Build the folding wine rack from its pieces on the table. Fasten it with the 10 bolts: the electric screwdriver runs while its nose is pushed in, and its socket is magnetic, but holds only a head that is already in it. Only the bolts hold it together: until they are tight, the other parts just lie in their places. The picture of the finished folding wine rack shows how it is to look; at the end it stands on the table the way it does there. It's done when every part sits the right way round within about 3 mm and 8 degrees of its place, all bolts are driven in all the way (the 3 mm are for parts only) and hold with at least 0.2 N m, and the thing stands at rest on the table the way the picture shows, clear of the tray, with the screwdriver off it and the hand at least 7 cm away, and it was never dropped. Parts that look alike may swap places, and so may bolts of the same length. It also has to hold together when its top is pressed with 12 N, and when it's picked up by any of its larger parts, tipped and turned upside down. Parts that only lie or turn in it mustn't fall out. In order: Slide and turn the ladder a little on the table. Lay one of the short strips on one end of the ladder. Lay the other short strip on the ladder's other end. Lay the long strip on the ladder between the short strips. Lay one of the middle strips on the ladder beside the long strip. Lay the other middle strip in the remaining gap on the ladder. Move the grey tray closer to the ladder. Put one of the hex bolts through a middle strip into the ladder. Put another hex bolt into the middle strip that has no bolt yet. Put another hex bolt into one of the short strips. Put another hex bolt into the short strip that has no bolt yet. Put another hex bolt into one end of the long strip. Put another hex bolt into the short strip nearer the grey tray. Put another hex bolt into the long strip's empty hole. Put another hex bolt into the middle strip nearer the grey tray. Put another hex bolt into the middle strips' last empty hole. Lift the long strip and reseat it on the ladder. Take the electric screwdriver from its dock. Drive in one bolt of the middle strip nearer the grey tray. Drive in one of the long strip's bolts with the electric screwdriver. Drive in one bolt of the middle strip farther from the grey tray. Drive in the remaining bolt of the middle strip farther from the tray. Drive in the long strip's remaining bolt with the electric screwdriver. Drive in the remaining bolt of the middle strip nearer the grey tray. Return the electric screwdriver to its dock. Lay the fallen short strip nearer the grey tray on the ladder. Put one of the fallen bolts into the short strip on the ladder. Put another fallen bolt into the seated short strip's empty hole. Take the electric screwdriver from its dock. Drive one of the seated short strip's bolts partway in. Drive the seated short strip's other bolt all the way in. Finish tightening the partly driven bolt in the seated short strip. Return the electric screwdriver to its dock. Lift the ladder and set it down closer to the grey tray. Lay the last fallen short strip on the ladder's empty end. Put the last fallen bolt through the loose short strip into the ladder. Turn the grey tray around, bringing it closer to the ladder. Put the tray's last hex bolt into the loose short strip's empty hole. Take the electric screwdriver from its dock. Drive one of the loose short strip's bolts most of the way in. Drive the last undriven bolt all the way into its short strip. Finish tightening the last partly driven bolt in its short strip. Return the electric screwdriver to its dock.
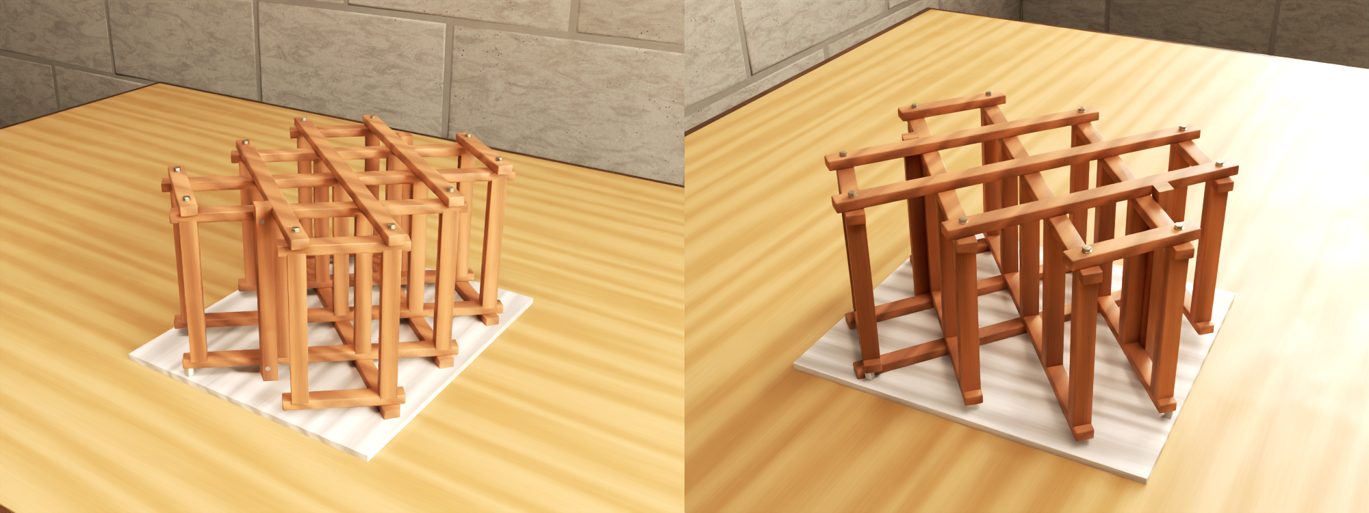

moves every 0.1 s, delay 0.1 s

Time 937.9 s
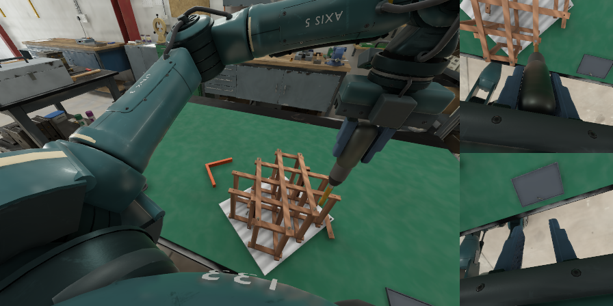C541 R610576256501600500589499454034e619519181 L552549306500600499593499462034e484513333 E537540

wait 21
R500500500500500500466
R498500503501499500500 L500500500
R496501506501498501500
R491502516503495502500 L499502501
R485504527506492503500 L499504501
R480505536508489504500 L499505501
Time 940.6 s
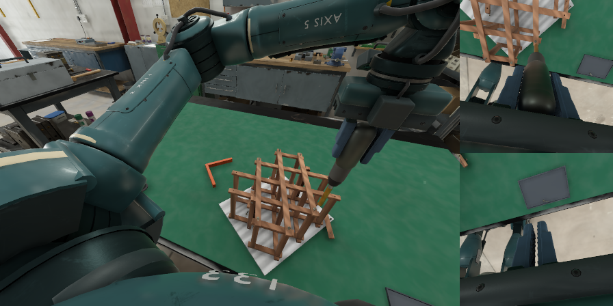C541 R607576261499600503591502459001e619518184 L552550306500600499592499462034e484513334 E537540

R477506542509487504500 L500503500
R475506545510486504500e500497533 L500501500
R474506546510487503500 L500500500
R475505545511487503500
R475505545511486503500
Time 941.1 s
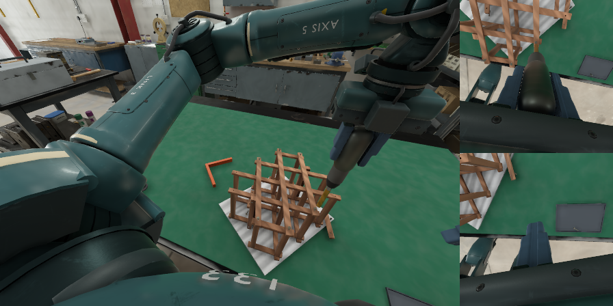C541 R595579283491598518598513482000e620517199 L552552306500600499593499462034e484514334 E537540

R476506545512487502500
R475506546512487502500
R475505546512487502500e494507533
R475505546512488501500
R476505545513488500500
